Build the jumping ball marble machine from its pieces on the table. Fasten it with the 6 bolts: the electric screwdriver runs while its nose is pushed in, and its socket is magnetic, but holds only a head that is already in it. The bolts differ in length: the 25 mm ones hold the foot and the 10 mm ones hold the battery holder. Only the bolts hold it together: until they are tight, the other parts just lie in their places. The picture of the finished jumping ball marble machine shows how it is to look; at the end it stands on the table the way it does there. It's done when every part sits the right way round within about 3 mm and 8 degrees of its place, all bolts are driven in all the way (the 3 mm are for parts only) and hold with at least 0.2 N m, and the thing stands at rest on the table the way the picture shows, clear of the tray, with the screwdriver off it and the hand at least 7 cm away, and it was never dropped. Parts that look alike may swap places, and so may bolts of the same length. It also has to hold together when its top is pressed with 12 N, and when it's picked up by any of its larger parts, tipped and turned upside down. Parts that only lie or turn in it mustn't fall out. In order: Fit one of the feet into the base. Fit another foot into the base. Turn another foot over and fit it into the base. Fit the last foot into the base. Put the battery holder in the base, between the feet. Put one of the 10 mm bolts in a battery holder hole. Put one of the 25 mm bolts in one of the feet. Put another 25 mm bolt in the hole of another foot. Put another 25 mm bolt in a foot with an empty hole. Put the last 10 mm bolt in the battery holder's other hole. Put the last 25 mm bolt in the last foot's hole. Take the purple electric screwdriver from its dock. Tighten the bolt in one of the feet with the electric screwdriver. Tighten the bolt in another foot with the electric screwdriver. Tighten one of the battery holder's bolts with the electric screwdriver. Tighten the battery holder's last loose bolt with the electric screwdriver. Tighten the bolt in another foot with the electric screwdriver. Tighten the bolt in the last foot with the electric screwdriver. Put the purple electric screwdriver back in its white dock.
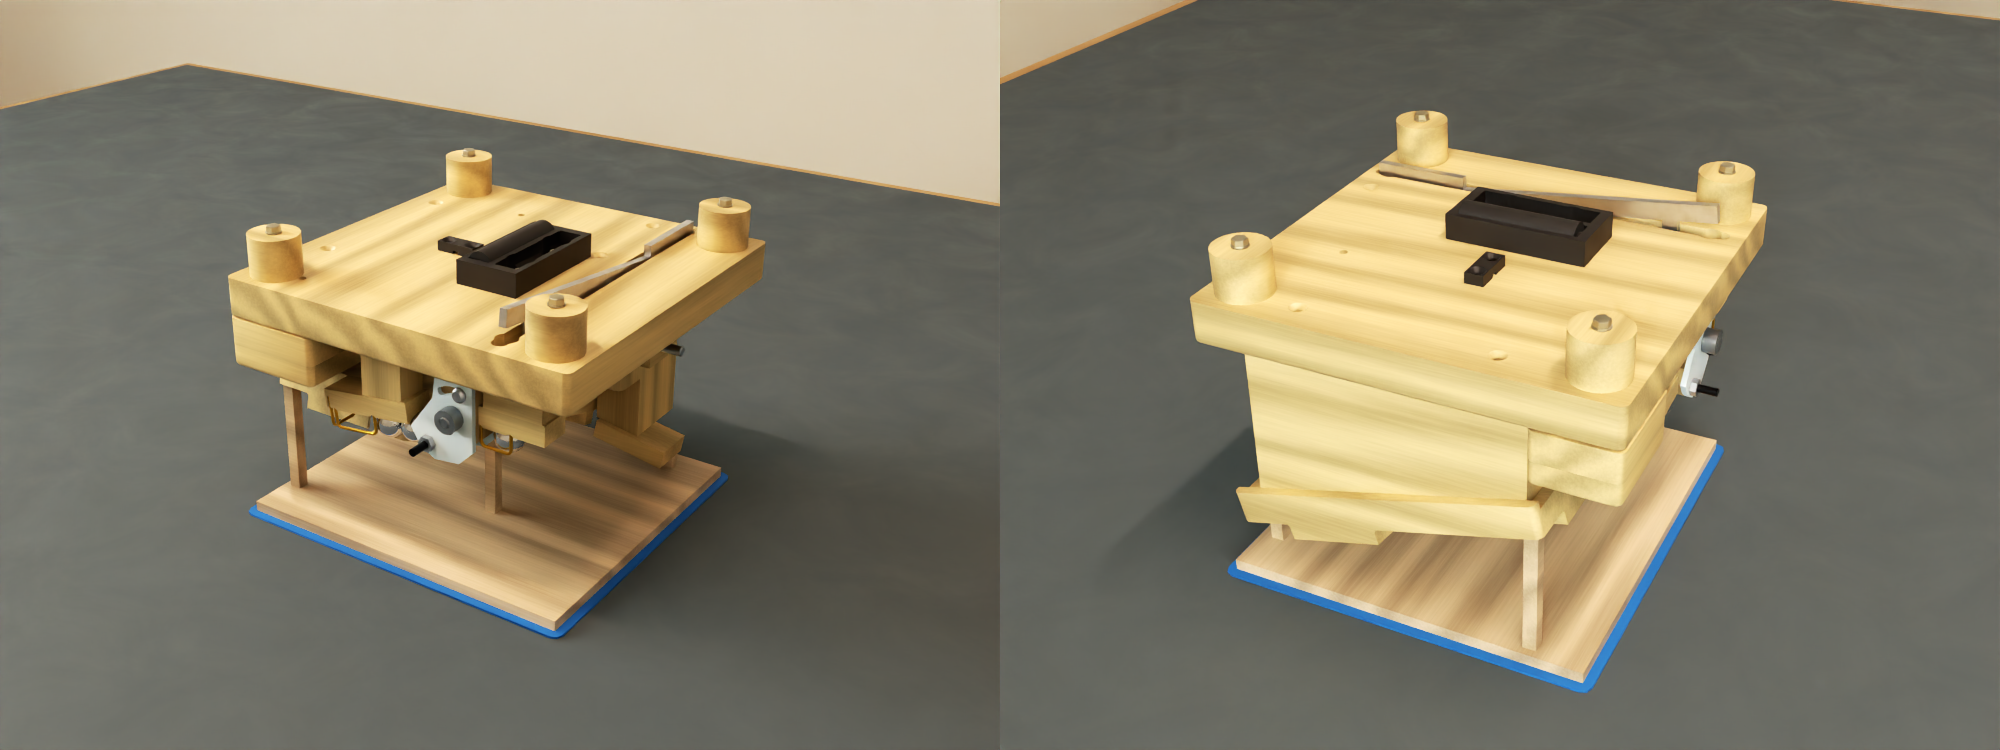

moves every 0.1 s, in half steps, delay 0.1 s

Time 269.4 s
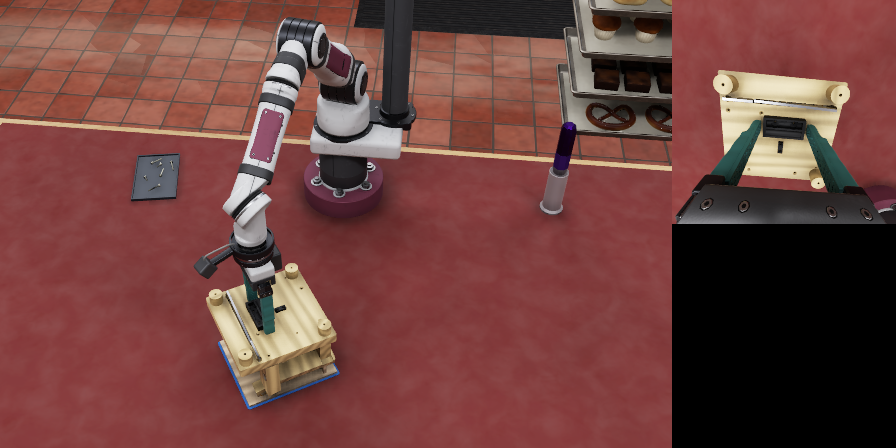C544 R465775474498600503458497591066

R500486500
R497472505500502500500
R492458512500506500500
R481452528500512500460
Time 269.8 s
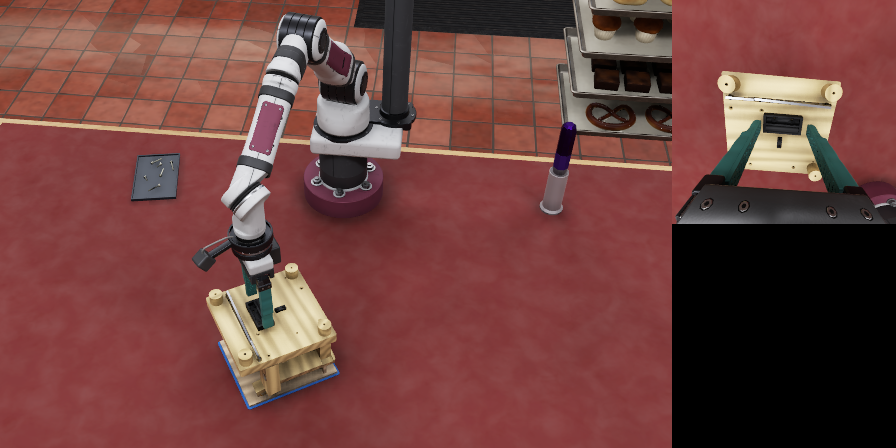C544 R465771475498600503459497591066

R469458554498518501460
R458472575498522501460
R448488586500524500465
R445498588501524502500
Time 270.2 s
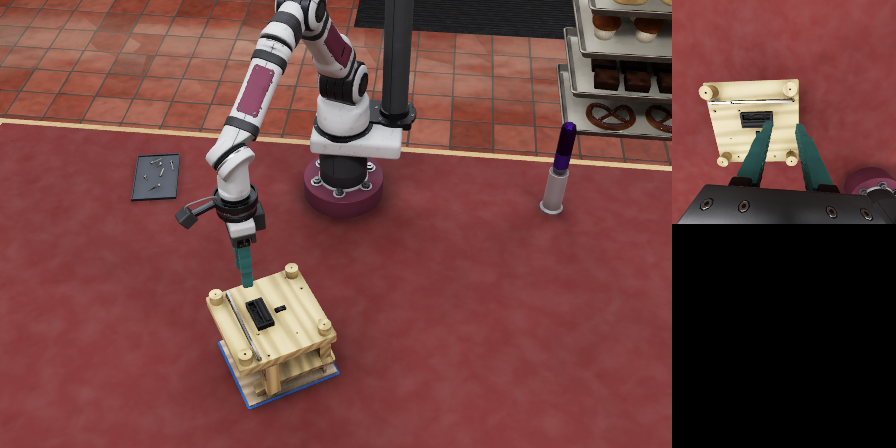C544 R457763488498600500472499596027

R445504588501526502500
R445508588501528502500
R445510588501528502500
R446512590500528503500
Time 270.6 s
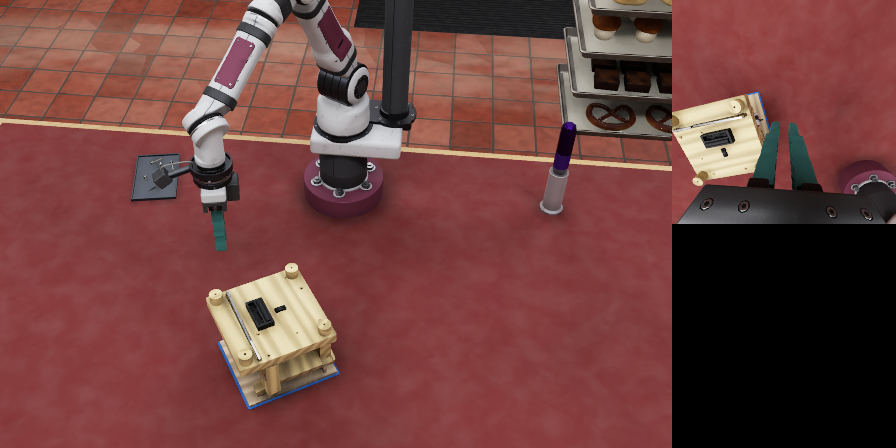C544 R445764507498600500492500600013

R446516590500528503500
R446518590501530502500
R448518591501530502500
R445518591500530503500
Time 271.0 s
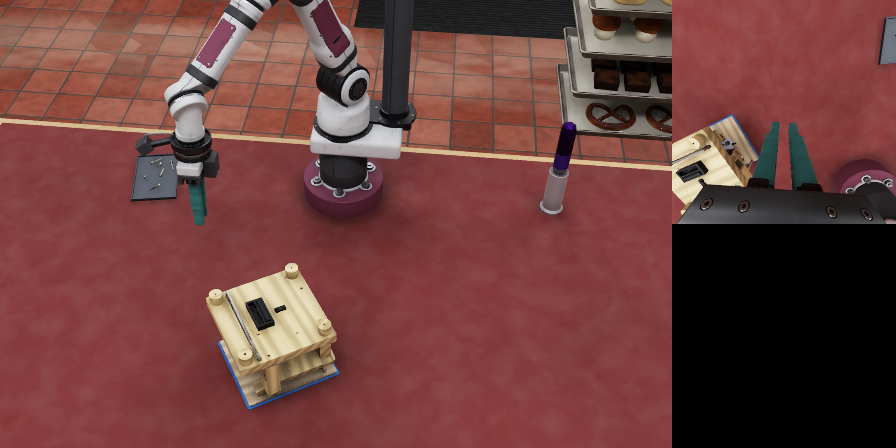C544 R433767527498600498514502599013

R445520591500530503500
R445522591501530502500
R445520588503530503500
R445520588501530504500
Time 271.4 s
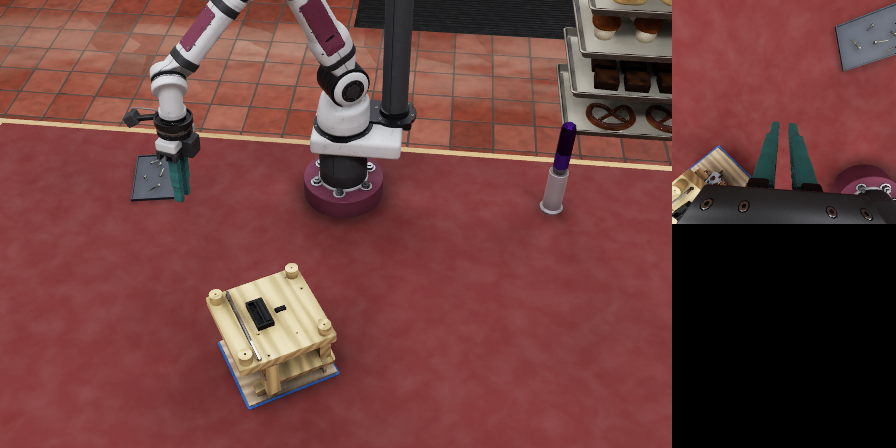C544 R421771547497600497536504593013

R446524590500530503500
R445526588500530503500
R446528585503530503500
R447530584503530503500
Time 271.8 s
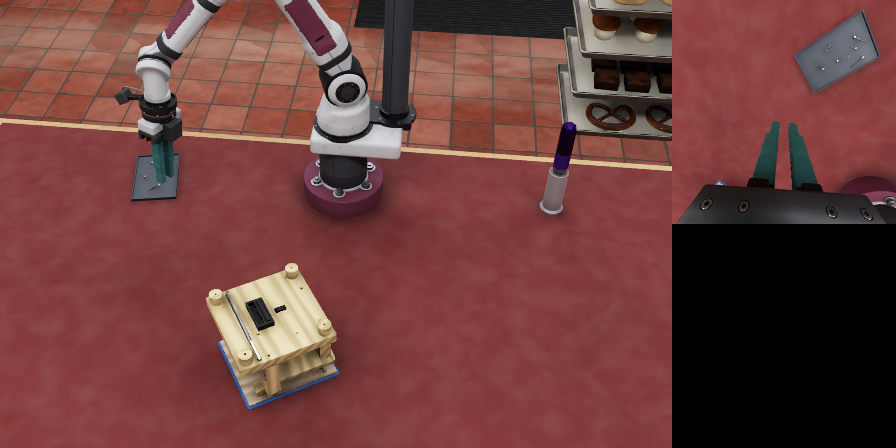C544 R409776566495600496556506583013

R448534586500528503500
R450538584500526503500
R450540581501526502500
R451546576501526502500
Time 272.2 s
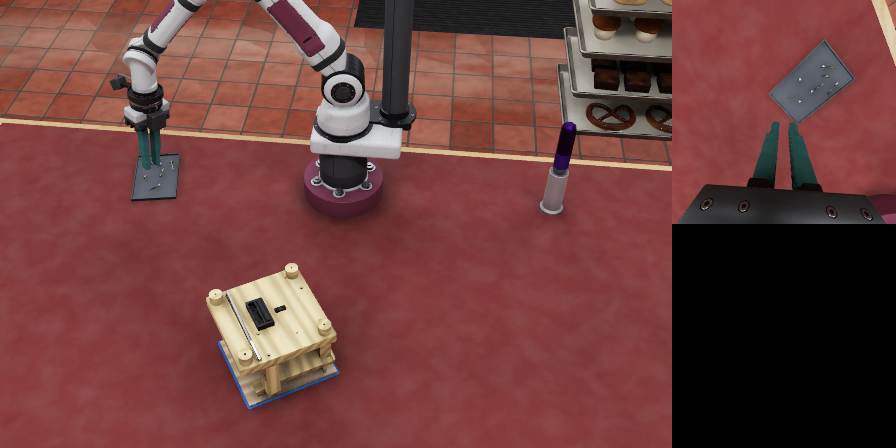C544 R398784584494600496571507570013

R455554572501524504500
R464556560501520504500
R476554537501516502500
R488548517501510502500
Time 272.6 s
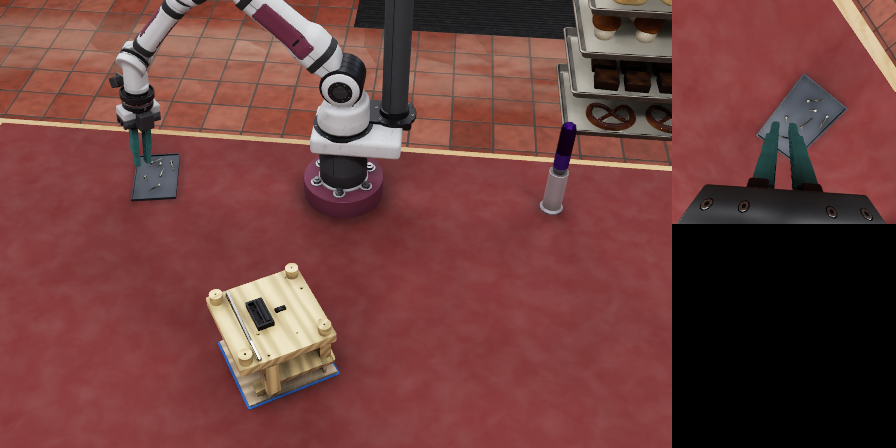C544 R390795598493600496582508557013

R495534507
R498520501
R500510500
hold
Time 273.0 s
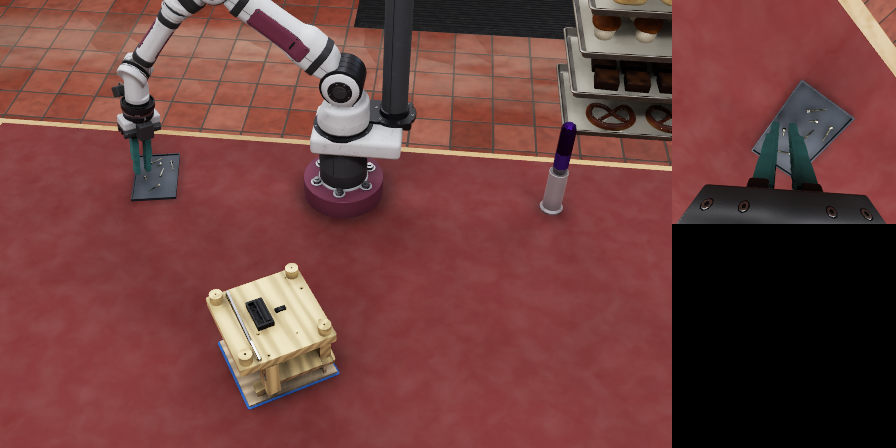C544 R389802600492600497583508555013

hold
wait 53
R500502500500500500497
R500508500
R500514500501498502500
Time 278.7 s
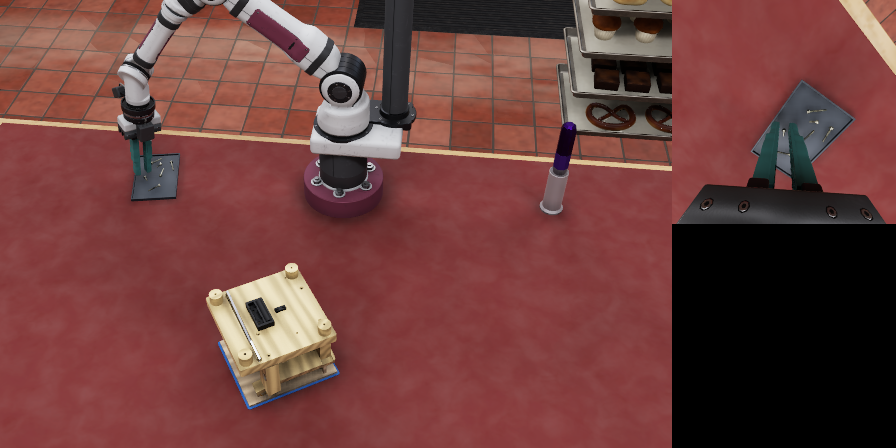C544 R389802600492600497583508555012

R500512500
R500508500
hold
R500500500500500500497
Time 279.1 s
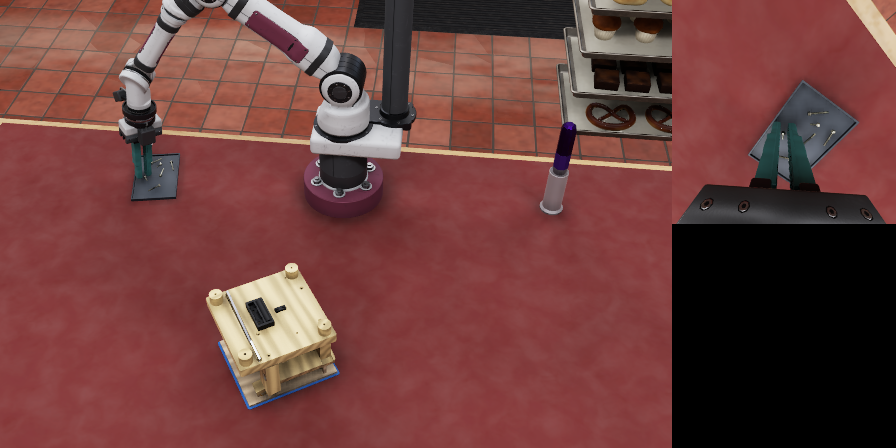C544 R389804600491600498583509556010

R500500500
hold
R500500500500500500497
hold
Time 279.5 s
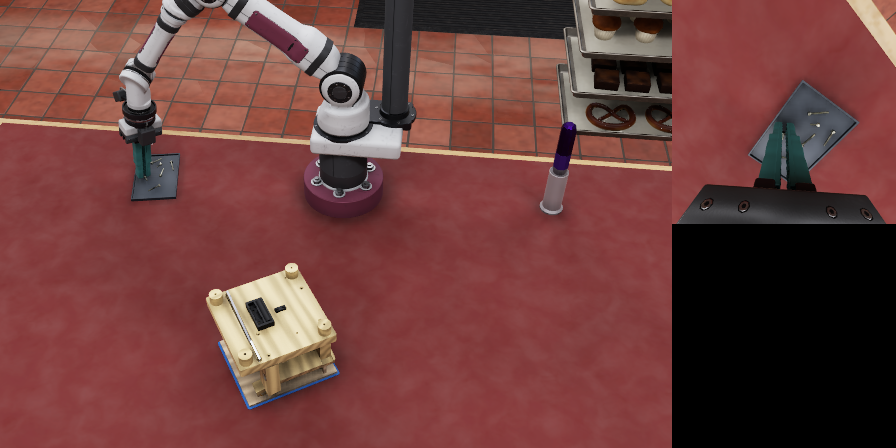C544 R389804600491600498583509556005

hold
R500500500500500500508
hold
hold
hold
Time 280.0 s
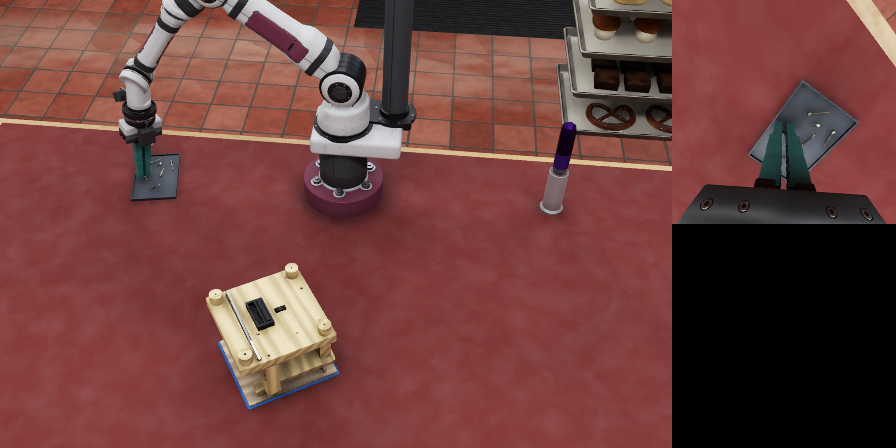C544 R389804600491600498583509556005

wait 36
R500498500500500500505
R500488500
R502474496499504498500
R507460487495516497500
R514448473491526495500
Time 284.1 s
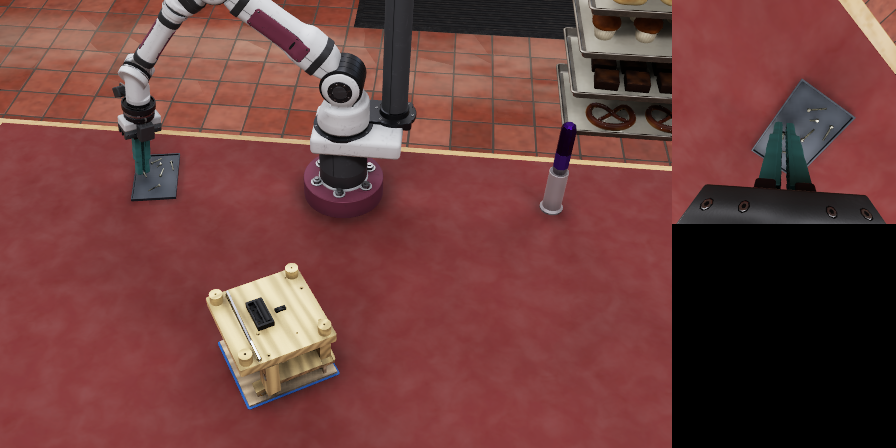C544 R389800599492600497584509553005

R529442453488534489500
R540440434486540483500
R547448421484544477500
R548454413482546471500
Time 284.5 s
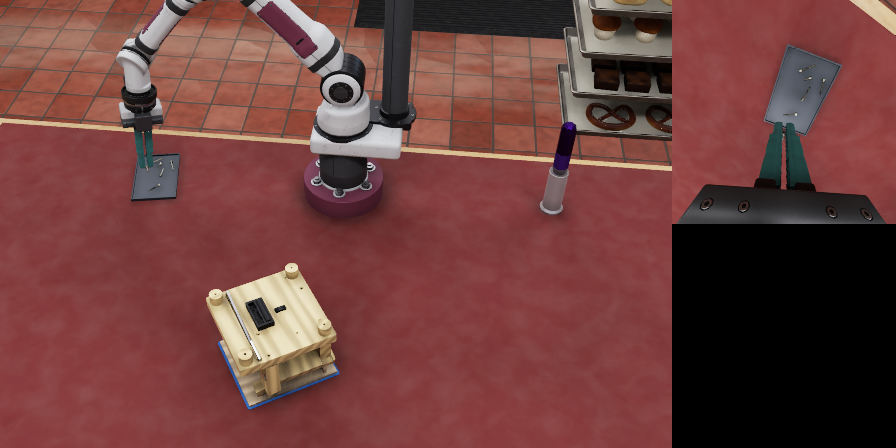C544 R396788588498599490596505527005

R551458410482548468500
R552462412485548466500
R552468412487546462500
R553472413490544459500
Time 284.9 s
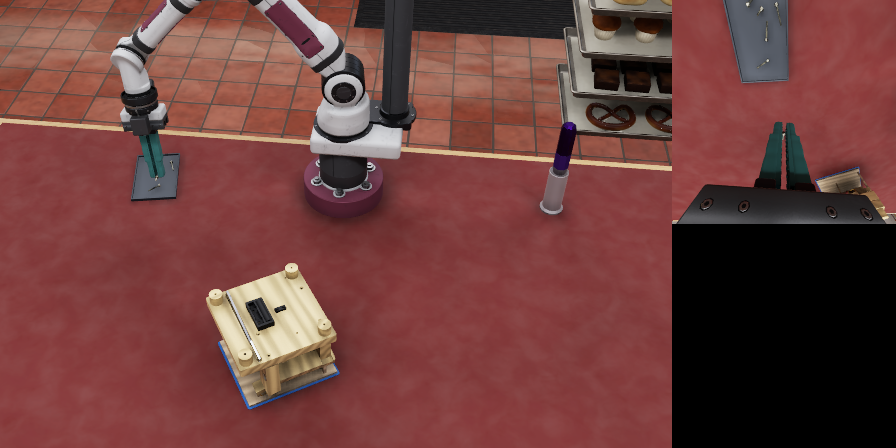C544 R407779570514596477598483492005

R552472414494544458500
R549472417498544456500
R548476420501540453500
R548478420502538452500
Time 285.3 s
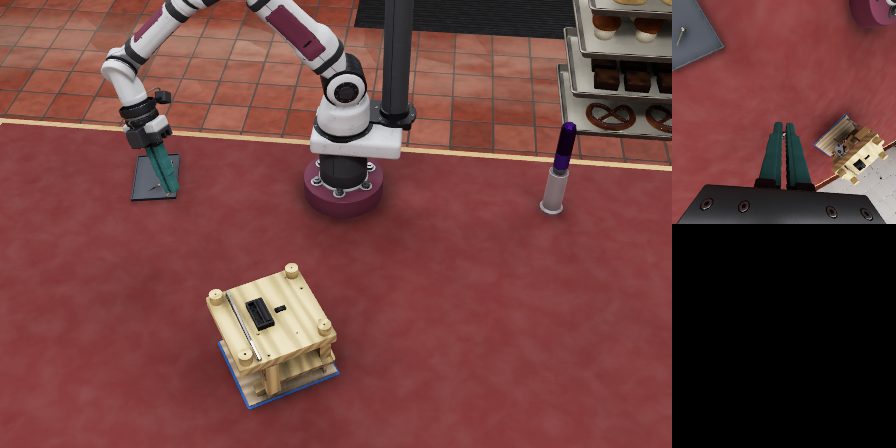C544 R418774552534588467580455462005

R548476420505538452500
R548476420509536451500
R548476423513532449500
R548476423515530449500
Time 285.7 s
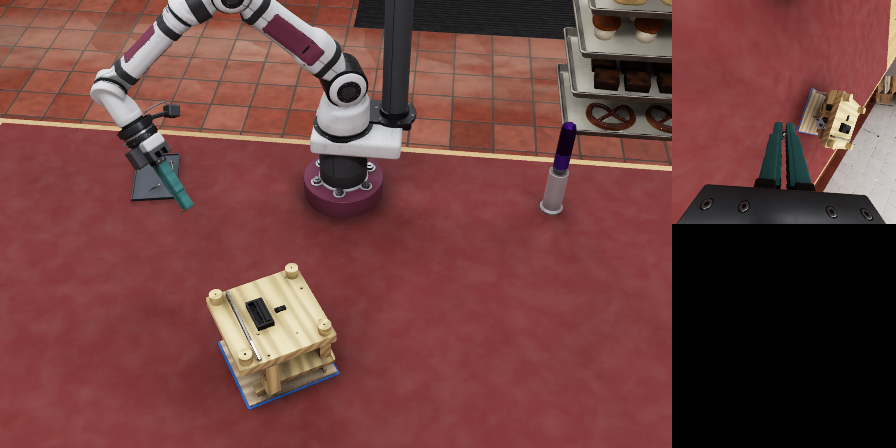C544 R429769535554575461547435440005

R548476423518528449500
R548478420523524448500
R548480420525522449500
R551480420527520450500
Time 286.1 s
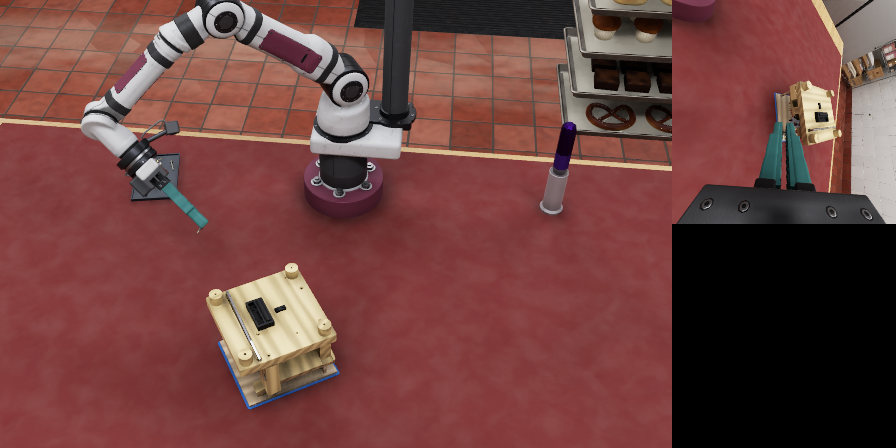C544 R440763517571558460509437423005

R551482417529516450500
R550484416533512452500
R552490412535510454500
R554498410534506457500
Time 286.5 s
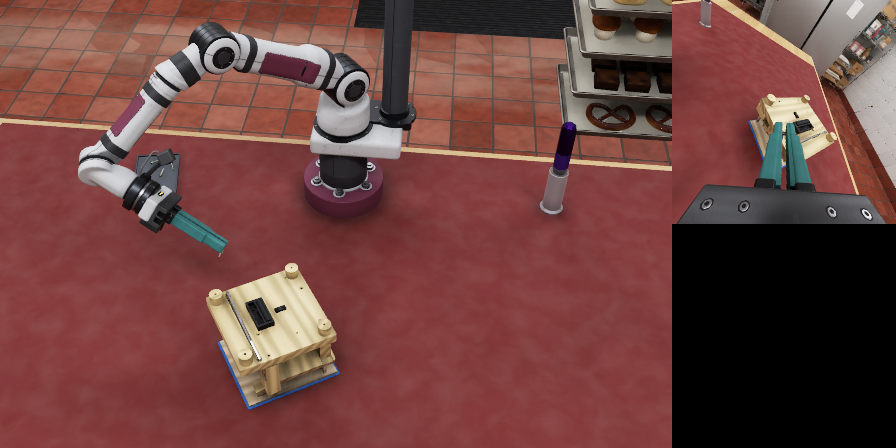C544 R451759499585540465481460410005

R551508417534502462500
R545518428532502466500
R531532449529504472500
R517540471522506477500
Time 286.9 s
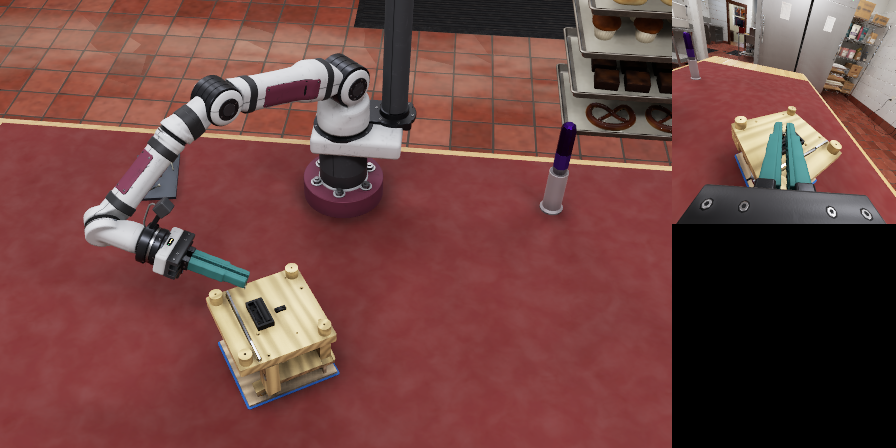C544 R461761482593523473474491404005

R509536485513506487500
R502528493505502496500
hold
R500506500
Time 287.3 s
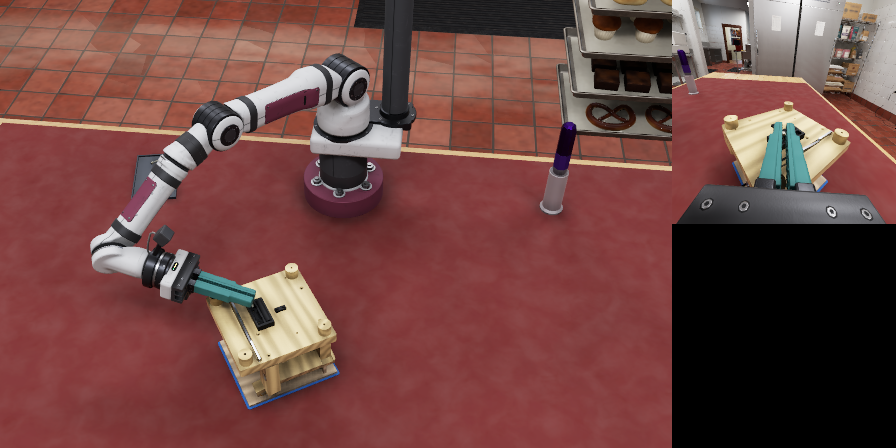C544 R462768479594518472472501404005

hold
hold
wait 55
R500504500
R500508500499500498500
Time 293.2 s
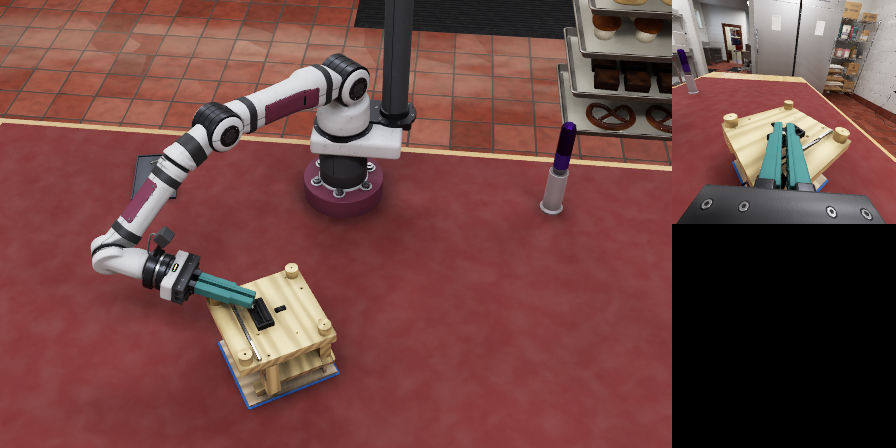C544 R462768479594518472471501404005

R500508500
R500506500
R500504500
R500504500
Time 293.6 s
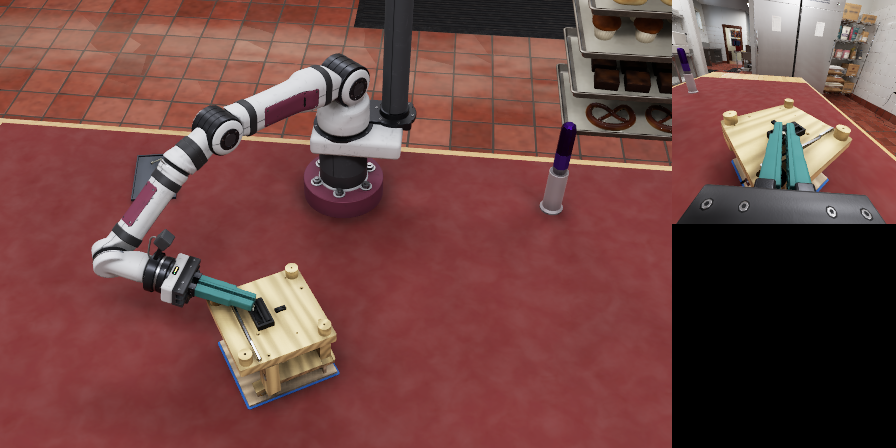C544 R462770479594517472471500404005

hold
hold
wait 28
R500500500500500500514
R500500500500500500506
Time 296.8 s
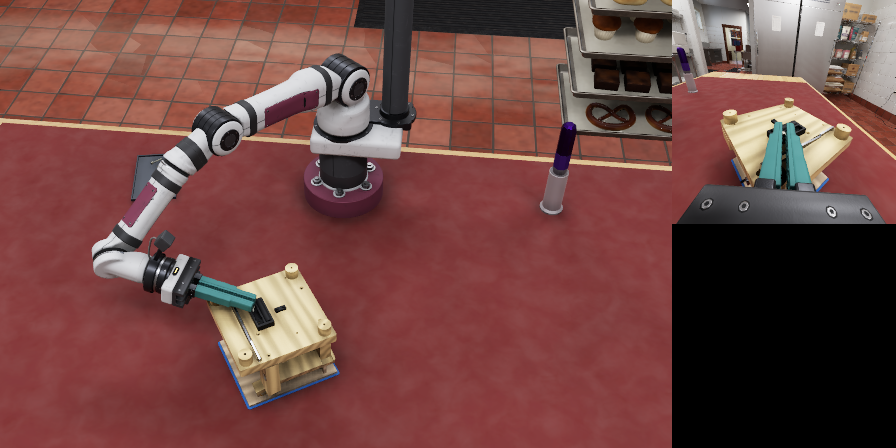C544 R462770479594517472471500404005

hold
hold
hold
hold
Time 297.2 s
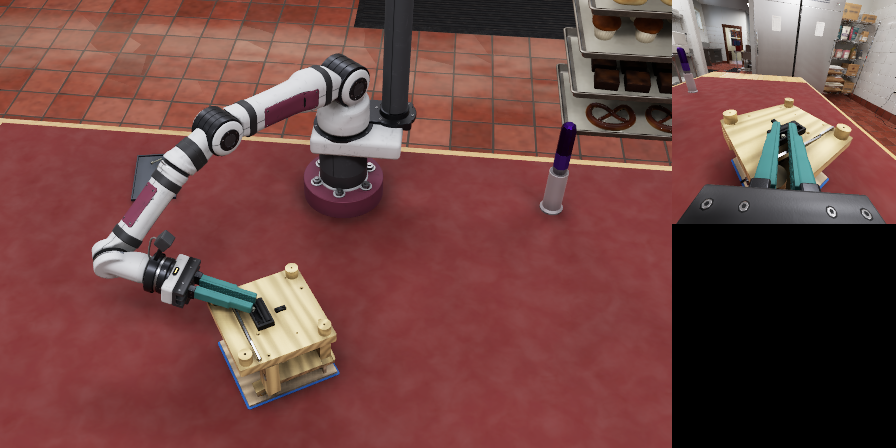C544 R462770479594517472471500404011

hold
hold
hold
hold
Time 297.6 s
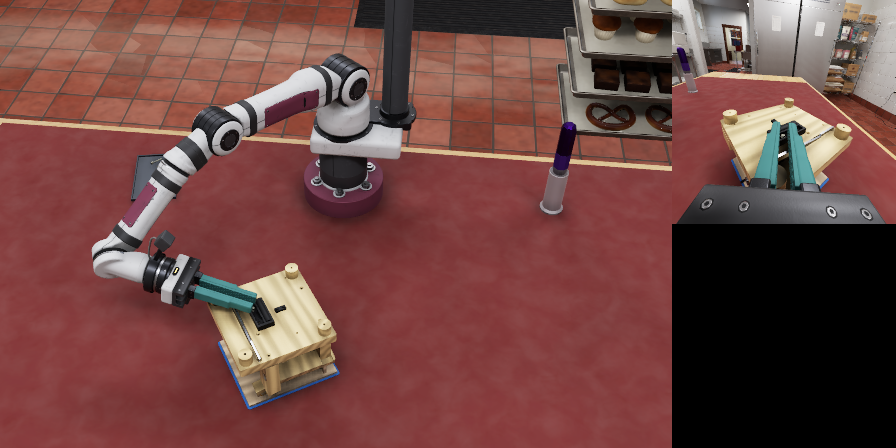C544 R462770479594517472471500404011

hold
hold
hold
hold
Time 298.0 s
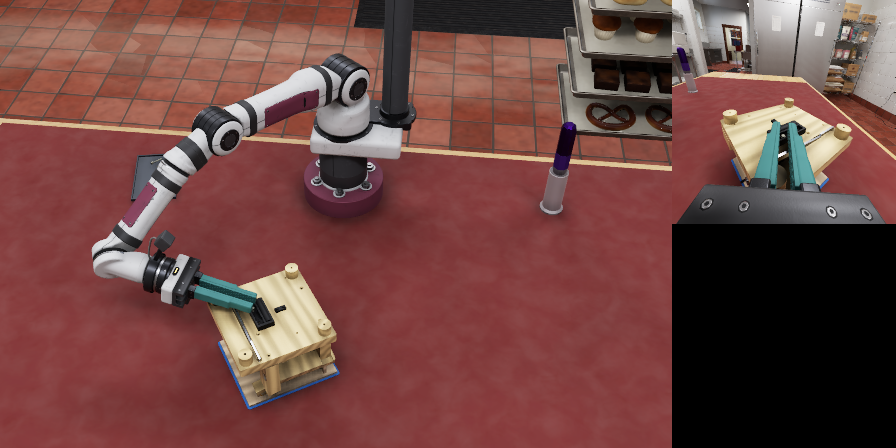C544 R462770479594517472471500404011

hold
hold
hold
hold
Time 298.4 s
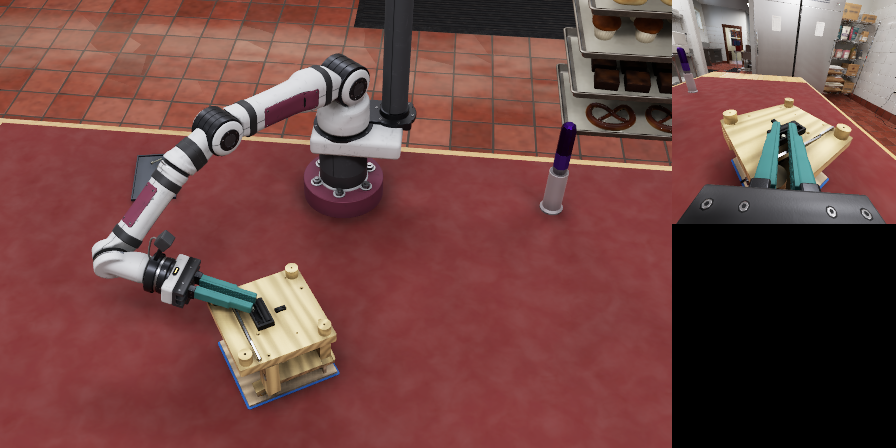C544 R462770479594517472471500404011

hold
hold
hold
hold
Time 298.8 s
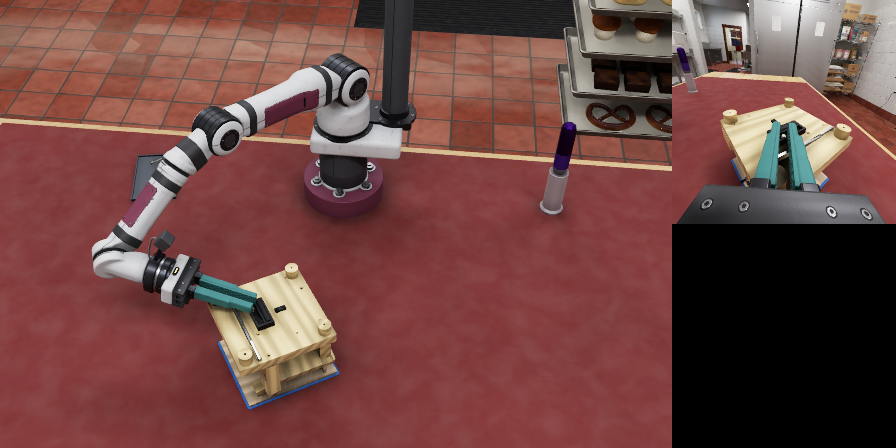C544 R462770479594517472471500404011

hold
hold
hold
hold
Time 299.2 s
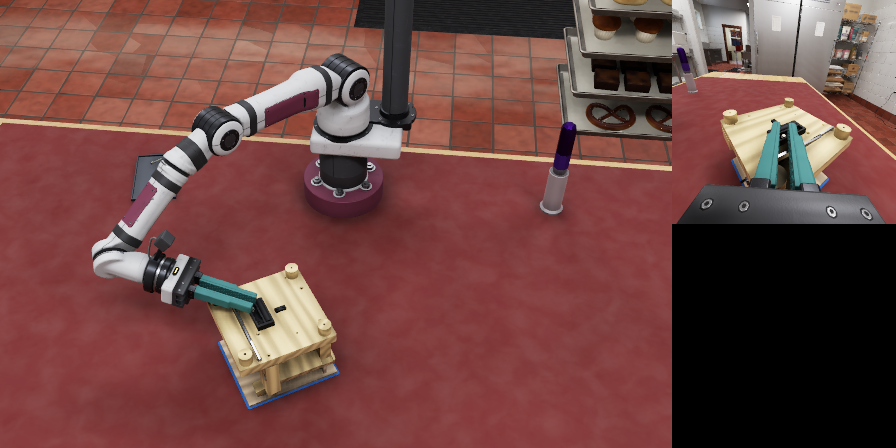C544 R462770479594517472471500404011

hold
hold
hold
hold
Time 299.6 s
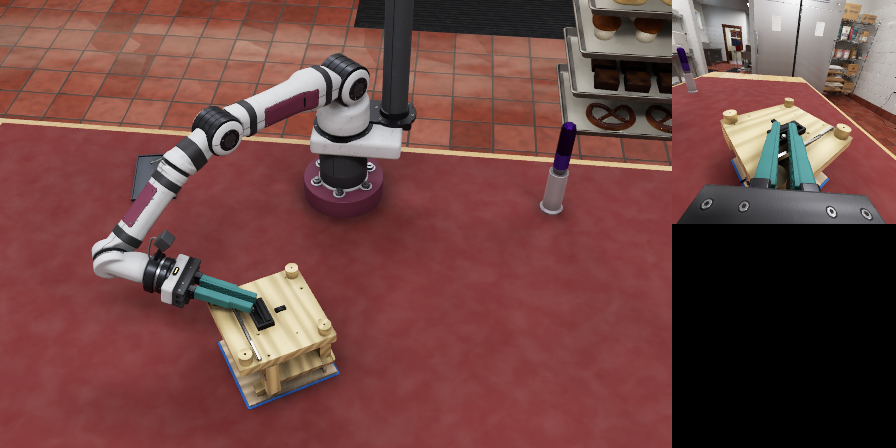C544 R462770479594517472471500404011

hold
hold
hold
hold
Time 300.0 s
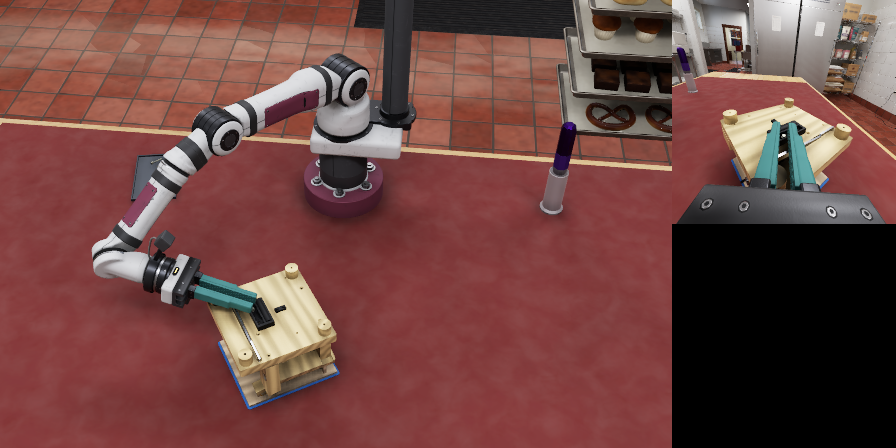C544 R462770479594517472471500404011

hold
hold
hold
hold
